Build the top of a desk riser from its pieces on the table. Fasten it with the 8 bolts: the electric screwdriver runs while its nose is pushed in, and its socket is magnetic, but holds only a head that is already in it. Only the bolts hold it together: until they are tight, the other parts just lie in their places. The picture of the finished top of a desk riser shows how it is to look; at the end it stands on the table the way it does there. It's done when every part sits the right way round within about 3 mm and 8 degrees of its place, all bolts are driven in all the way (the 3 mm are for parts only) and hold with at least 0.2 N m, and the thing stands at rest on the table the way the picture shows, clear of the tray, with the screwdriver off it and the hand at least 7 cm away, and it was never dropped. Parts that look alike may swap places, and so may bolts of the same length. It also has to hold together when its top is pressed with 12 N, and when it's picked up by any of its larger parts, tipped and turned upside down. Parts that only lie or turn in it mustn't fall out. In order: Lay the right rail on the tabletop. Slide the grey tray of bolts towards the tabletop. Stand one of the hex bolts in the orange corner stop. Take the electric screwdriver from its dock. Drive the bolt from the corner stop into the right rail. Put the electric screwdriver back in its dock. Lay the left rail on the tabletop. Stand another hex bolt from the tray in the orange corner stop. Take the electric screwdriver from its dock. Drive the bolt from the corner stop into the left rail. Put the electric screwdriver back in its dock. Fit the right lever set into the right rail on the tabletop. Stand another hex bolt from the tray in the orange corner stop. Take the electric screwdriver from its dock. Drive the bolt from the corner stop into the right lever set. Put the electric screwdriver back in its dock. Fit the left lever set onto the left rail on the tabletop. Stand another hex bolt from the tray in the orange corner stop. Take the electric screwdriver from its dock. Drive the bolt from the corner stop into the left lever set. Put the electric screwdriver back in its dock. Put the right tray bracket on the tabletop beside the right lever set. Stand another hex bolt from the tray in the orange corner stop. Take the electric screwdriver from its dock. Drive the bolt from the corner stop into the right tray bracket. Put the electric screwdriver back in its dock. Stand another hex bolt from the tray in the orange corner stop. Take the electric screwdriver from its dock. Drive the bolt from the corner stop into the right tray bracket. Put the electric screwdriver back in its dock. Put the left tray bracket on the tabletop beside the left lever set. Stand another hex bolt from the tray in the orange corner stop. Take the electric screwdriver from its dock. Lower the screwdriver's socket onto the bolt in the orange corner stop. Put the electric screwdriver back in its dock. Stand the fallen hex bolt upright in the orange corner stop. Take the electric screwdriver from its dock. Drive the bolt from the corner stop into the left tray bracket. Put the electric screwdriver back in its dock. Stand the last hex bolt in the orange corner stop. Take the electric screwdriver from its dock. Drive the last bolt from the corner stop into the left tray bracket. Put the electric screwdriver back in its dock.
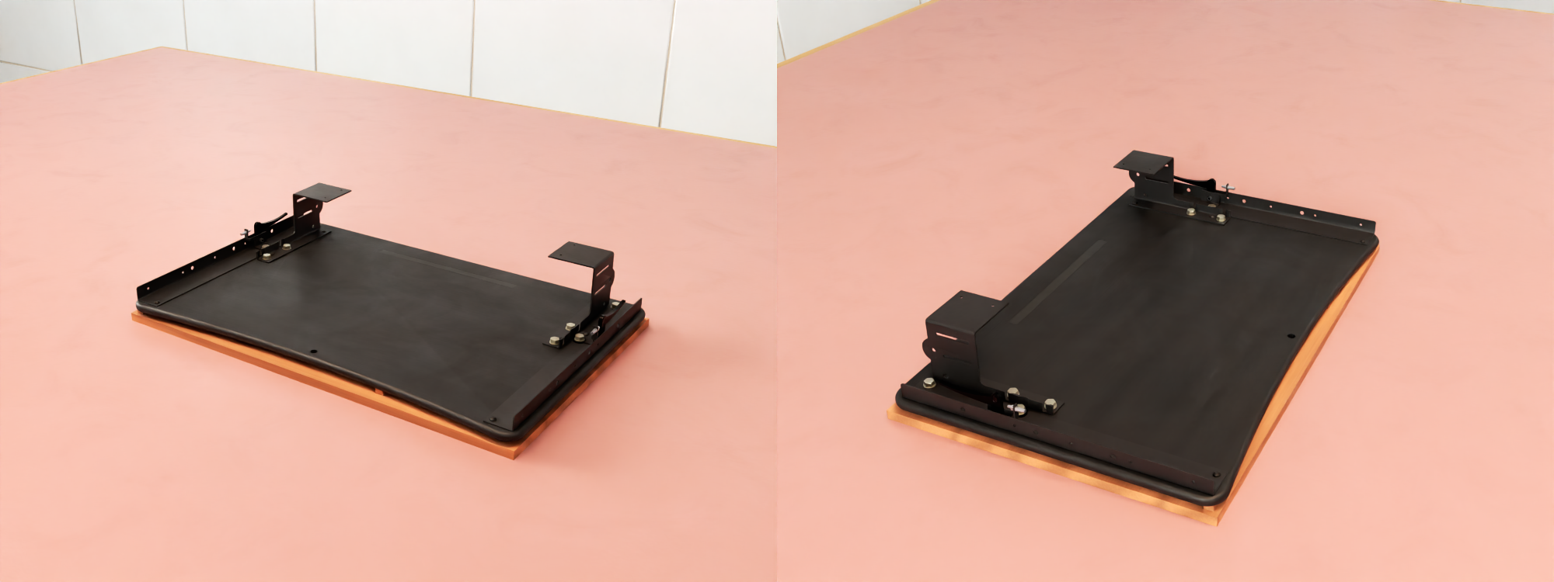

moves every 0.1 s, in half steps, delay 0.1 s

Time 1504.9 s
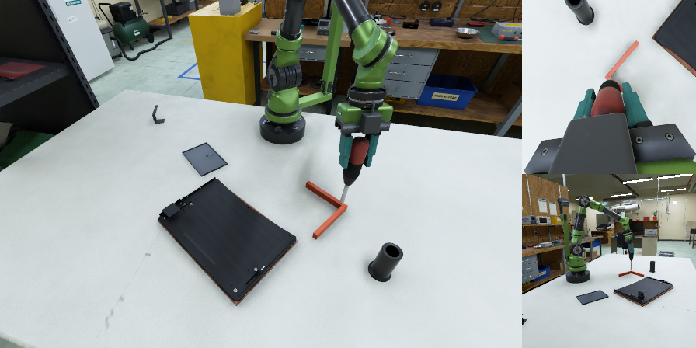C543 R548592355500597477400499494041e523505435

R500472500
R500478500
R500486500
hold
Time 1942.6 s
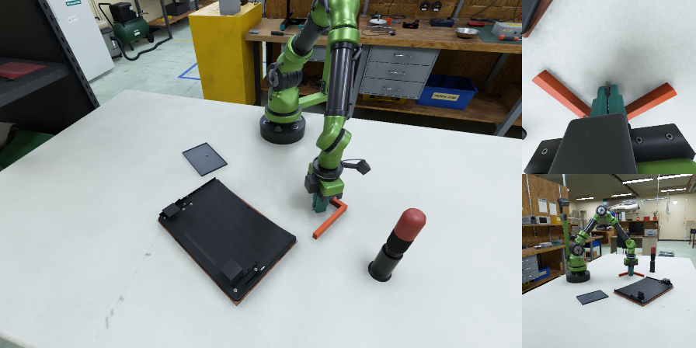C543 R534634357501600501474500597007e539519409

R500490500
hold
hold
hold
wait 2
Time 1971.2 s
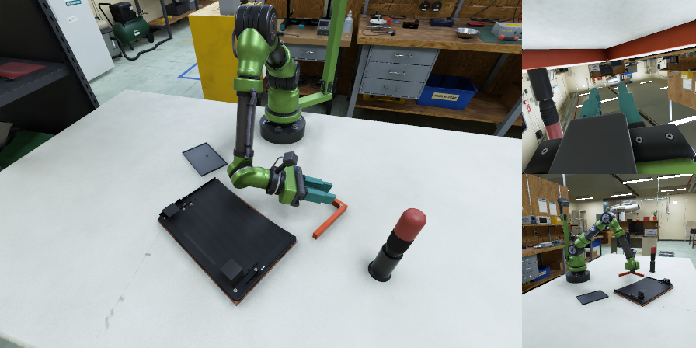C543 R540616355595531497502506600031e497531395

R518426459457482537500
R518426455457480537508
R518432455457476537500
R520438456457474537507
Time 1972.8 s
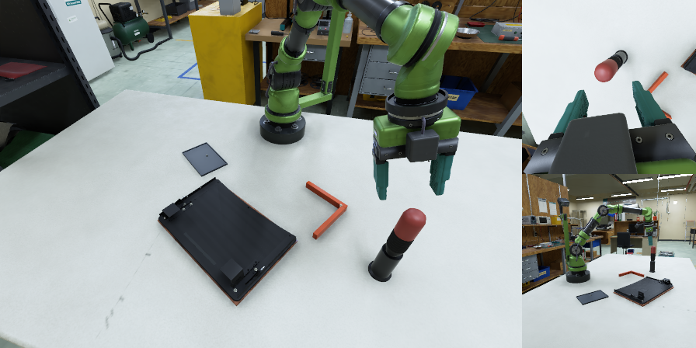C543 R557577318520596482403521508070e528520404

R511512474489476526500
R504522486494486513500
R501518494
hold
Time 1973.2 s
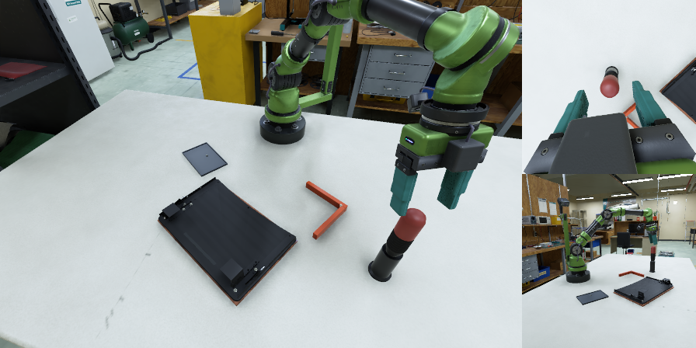C543 R559580312504597477401500487070e534525400

hold
R500500500
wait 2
R500500500499500502500
hold
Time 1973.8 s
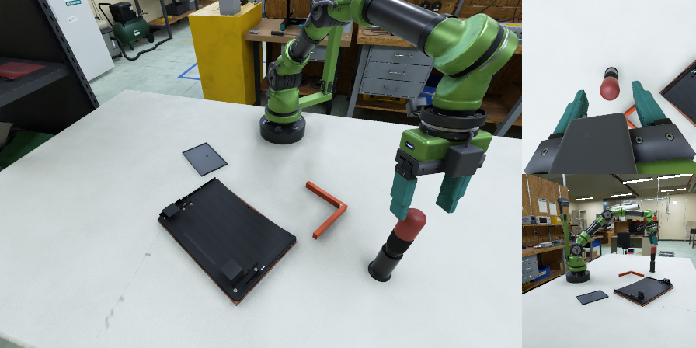C543 R559580312504597477401500487070e534526400

hold
hold
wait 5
R500506500500500500491
R500526500
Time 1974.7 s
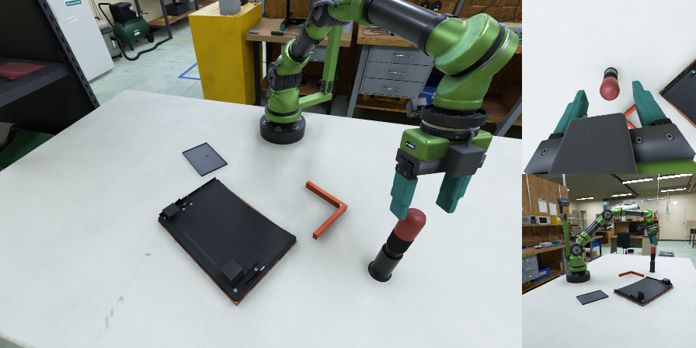C543 R559581312503597476401500487070e534526400

R502546501500500500485
R500558500
R500560500
R500554500
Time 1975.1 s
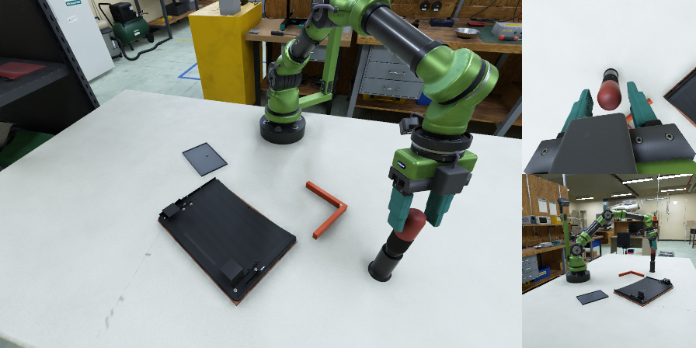C543 R560591312503597476401500487055e535526399

R500544500500500500494
R500532500
R500520500500500500496
hold
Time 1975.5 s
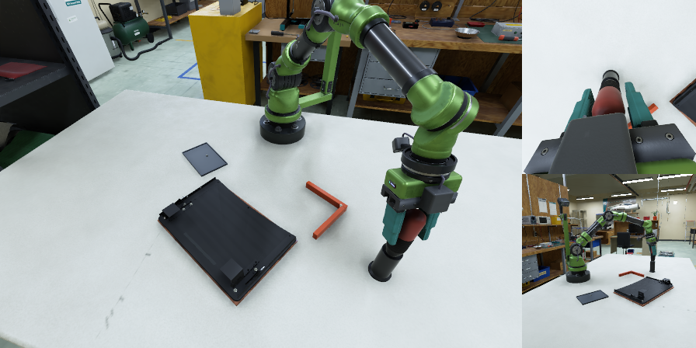C543 R560600312503597476401500487045e535527398

R500500500500500500460
R500498500500500500460
R500498500500500500490
R500498500500500500490
R500498500500500500490
R500494500
R500484500
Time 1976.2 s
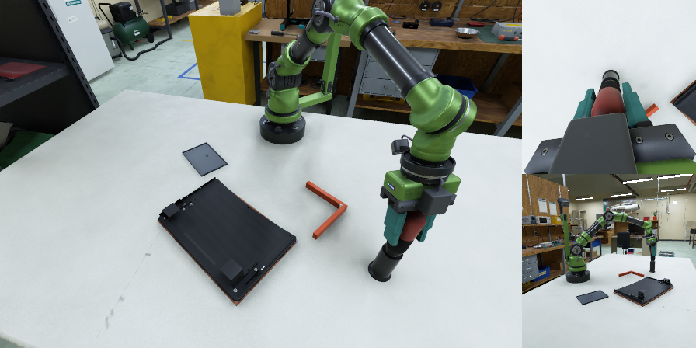C543 R560600312503597477401500487041e535528398

R500466500
R500450500
R500436500
R500430500
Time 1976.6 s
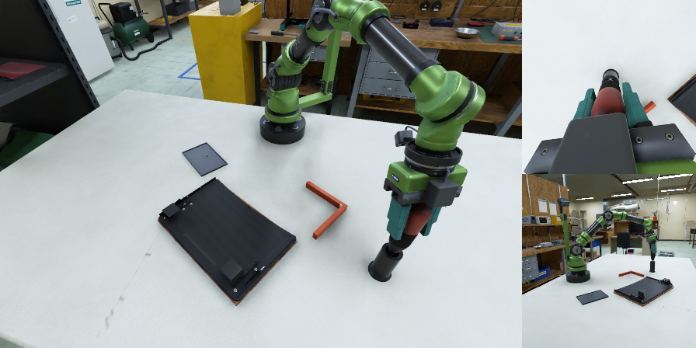C543 R560594312503597477401500487041e535527399

R500434500
R500442500
R500456500
R501470498
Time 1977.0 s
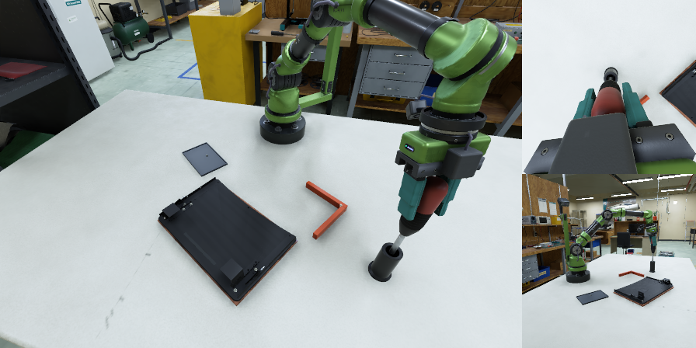C543 R559580312503597477401500487041e535526400

hold
R500496500
hold
hold
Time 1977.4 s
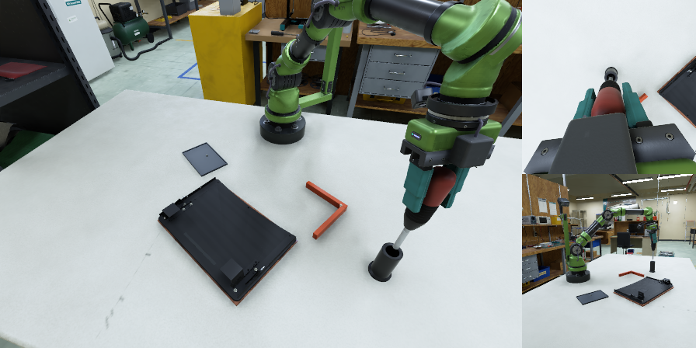C543 R560577312503597477401500487041e535526399

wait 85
R499496502
R495490516500506500500
R490486536500510500500
R483492562500518500500
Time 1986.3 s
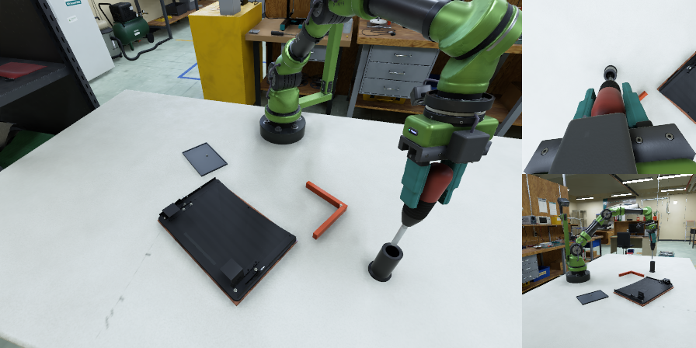C543 R559575314502597476401500490041e535525401

R475504583503524499500
R474512592503526499500
R474518592502528501500
R474526589502526501500
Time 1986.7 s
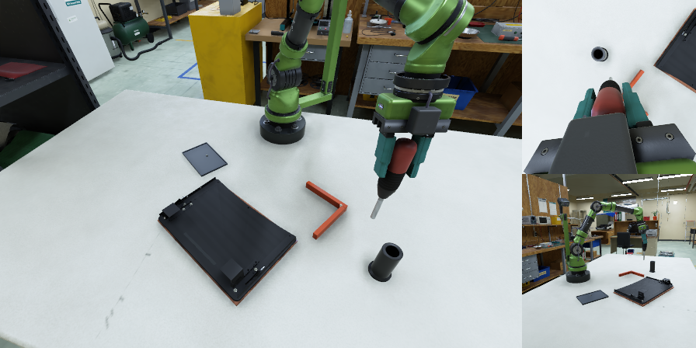C543 R554577332498597477400500507041e531513417

R474530585502526501500
R476528574503524499500
R481526561503518499500
R488524542502512501500
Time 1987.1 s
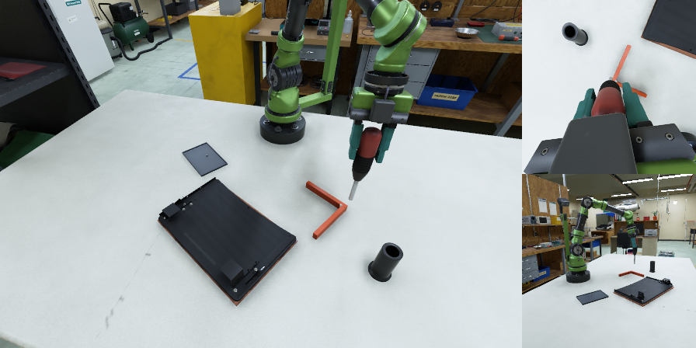C543 R548584350494597478403500526041e526506431

R494522525
R497512510500502500500
hold
hold
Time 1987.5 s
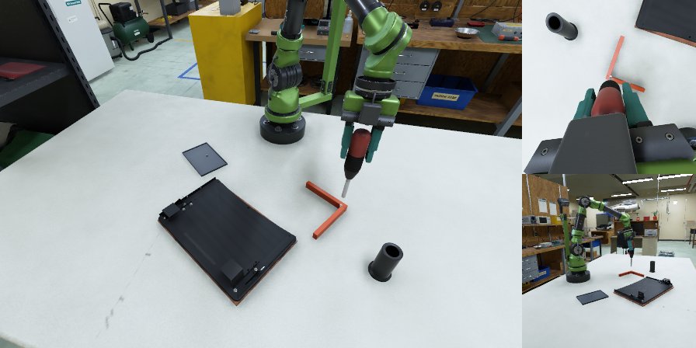C543 R547588354493597479405500530041e525505435

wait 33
R501510503
R501526503499500502500
R503532502
R503528502
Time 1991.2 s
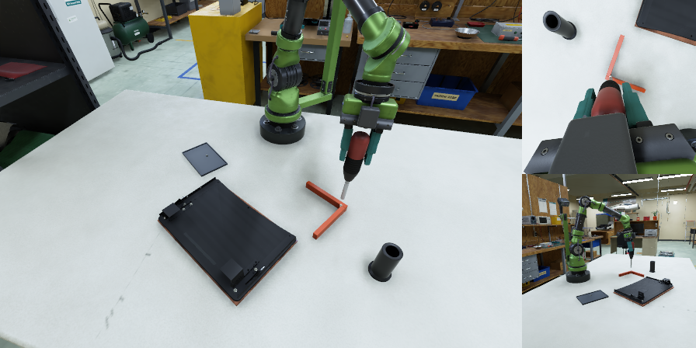C543 R547591355492597479405499530041e525505434

R502518501
hold
hold
hold
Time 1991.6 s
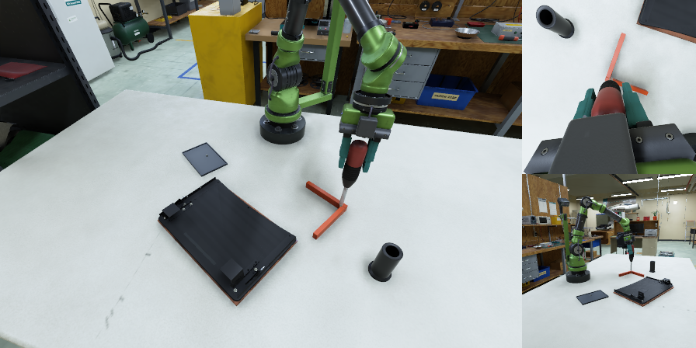C543 R547595355492597478405499530041e526506433

R500498500
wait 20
R501498503
R501498503497500501500
hold
R499502502
R500504500
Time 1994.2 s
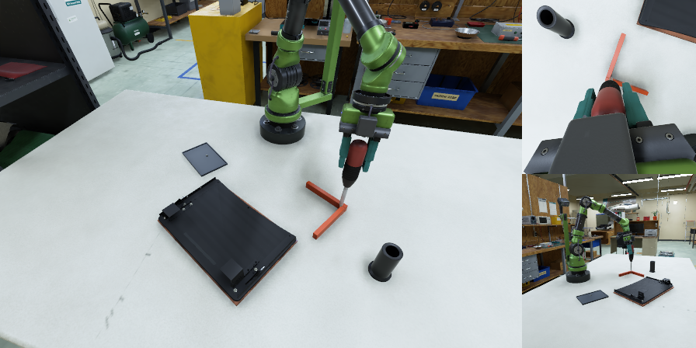C543 R547595355492597477405499530041e526506433

R500504500
hold
hold
R500502500
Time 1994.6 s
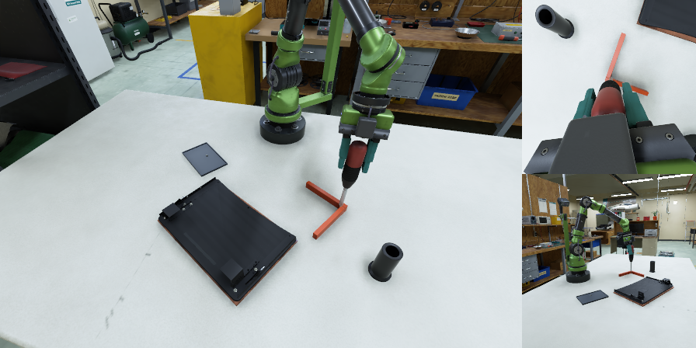C543 R547596355492597477405499530041e526506433

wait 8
R502502501
R503502499
R504504500500494500500
R503504499500482500500
